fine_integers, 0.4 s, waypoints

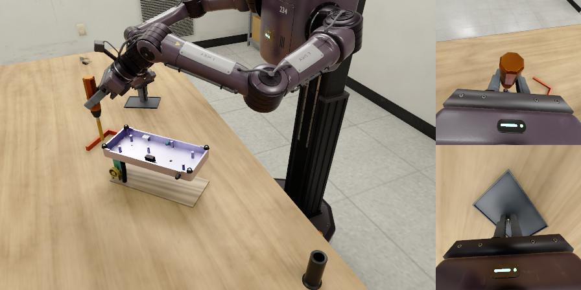R 505 -460 15, 0 0 -100, 88 48 0, 10. L 737 14 304, 73 -23 -64, -30 -95 0, 29. Base. Camera 757 924 782, -33 -73 -60, -91 41 0
50463,-45979,1503,-16092,-26975,-38,996,73745,1360,30434,27038,-4152,12637,2899,0,0,0

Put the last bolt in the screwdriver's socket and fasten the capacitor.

50703,-46457,1928,-16058,-26977,-26,1009,73729,1348,30507,27036,-4199,12651,1992,-2,70,2
